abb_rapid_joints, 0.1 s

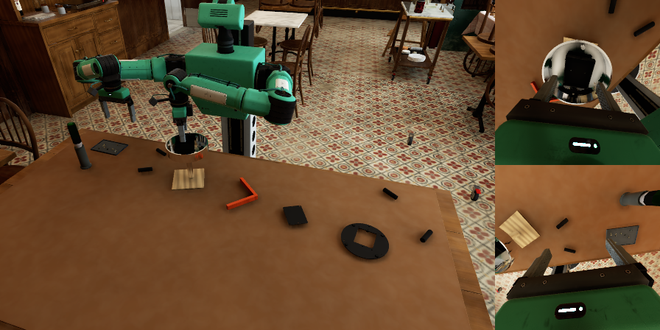R joints 95 62 -72 118 -77 108 -121, 476 -306 253, 0 0 -100, 0 -100 0, 110. L joints 98 15 -81 104 100 -99 22, 482 -27 228, 0 1 -100, -93 -38 -1, 78. Torso joints 520. Base. Camera 1453 521 864, -78 -23 -59, -29 96 0
T_ROB_R: MoveAbsJ [95.0,61.7,-72.3,118.1,-77.1,108.1,-121.2], vmax, fine, tool0;
T_ROB_R: g_MoveTo 110.0;
T_ROB_L: MoveAbsJ [98.0,15.5,-80.9,103.8,100.3,-99.4,21.9], vmax, fine, tool0;
T_ROB_L: g_MoveTo 78.2;
Set_torso [519.7];
Set_base [0.0,0.0,0.0];

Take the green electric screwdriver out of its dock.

! wait
